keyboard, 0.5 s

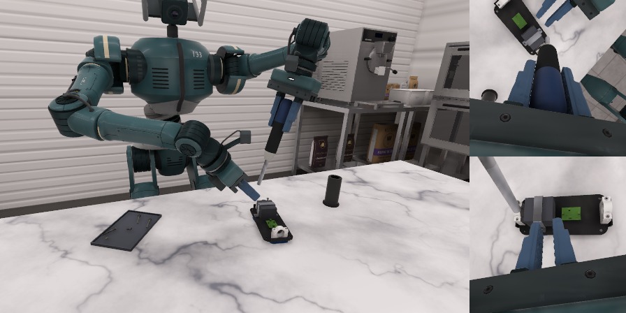R 54 286 597, 65 71 28, 37 2 -93, 14. L 114 120 641, -26 96 -3, -75 -18 63, 31. Base. Camera 373, 1 31 95, 100 -4 0

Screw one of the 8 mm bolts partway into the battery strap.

R> a116 f11 s18 k2 e7 j18 L> d11 f23 s33 k15 e30 j16 x30
